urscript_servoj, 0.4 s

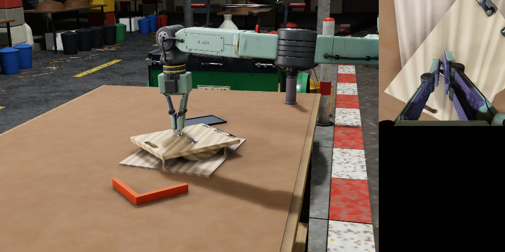R joints -49 97 92 73 82 92 67, 819 134 70, -4 0 -100, -100 3 4, 6. Torso joints 611. Base. Camera 386 1511 483, 27 -92 -28, -96 -27 -2
servoj([-0.8601, 1.6852, 1.5985, 1.2820, 1.4388, 1.6125, 1.1770])
rq_move(243)
set_torso([0.611])
set_base([0.000, 0.000, 0.0000])

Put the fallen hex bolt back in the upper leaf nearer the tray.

servoj([-0.8604, 1.6770, 1.6049, 1.2853, 1.4450, 1.6035, 1.1747])
rq_move(254)
set_base([0.000, 0.000, -0.0001])
